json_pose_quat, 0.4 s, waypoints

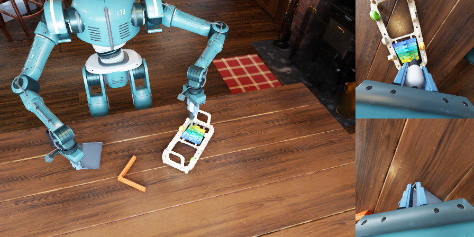R 523 -243 33, -1 0 -100, -77 -64 1, 11. L 439 307 165, 0 0 -100, -95 -31 0, 34. Base. Camera 1309 -23 1074, -66 20 -72, 26 96 2
{"right": {"position": [0.523, -0.243, 0.033], "rotation": [0.002, 0.906, -0.424, -0.002], "gripper": 0.011}, "left": {"position": [0.439, 0.307, 0.165], "rotation": [0.002, 0.810, -0.587, -0.001], "gripper": 0.034}, "base": [0.000, 0.000, 0.000]}

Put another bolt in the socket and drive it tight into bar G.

{"left": {"position": [0.439, 0.307, 0.160], "rotation": [0.002, 0.809, -0.587, 0.000], "gripper": 0.000}}
